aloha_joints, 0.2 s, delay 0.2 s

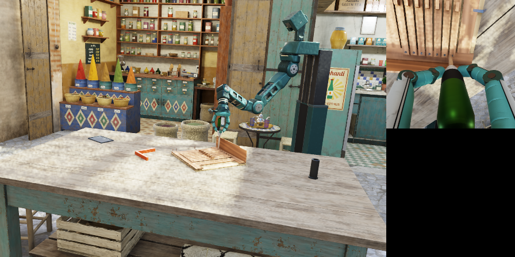R joints -16 39 82 35 -100 125, 563 197 143, 4 -2 -100, -12 -99 2, 24, tips 0 -19 151, 18 11 151, -18 10 151. Torso joints 641. Base. Camera 1077 2058 605, -18 -96 -23, -98 17 5
[-0.275, 0.672, 1.439, 0.613, -1.737, 2.174, 0.16, 0.000, -0.019, 0.151, 0.018, 0.011, 0.151, -0.018, 0.010, 0.151, 0.641, 0.000, 0.000, 0.000]

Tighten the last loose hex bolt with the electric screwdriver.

[-0.263, 0.673, 1.432, 0.614, -1.735, 2.170, 0.06, 0.002, 0.003, 0.139, -0.018, -0.006, 0.124, 0.016, 0.002, 0.131, 0.641, 0.000, 0.000, 0.000]
